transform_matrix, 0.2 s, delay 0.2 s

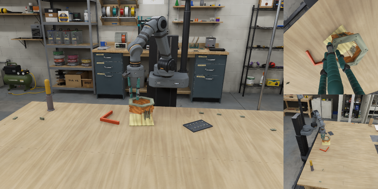R 422 -167 136, -3 0 -100, -14 99 0, 35. Base. Camera 1677 -6 595, -94 -9 -33, -10 100 0
matrix: -0.989 -0.141 -0.035 0.422 -0.141 0.990 -0.003 -0.167 0.035 0.002 -0.999 0.136; gripper: 0.035
base: 0.000 0.000 0.000

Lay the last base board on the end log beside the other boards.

matrix: -0.989 -0.141 -0.035 0.422 -0.141 0.990 -0.003 -0.166 0.035 0.002 -0.999 0.135; gripper: 0.045
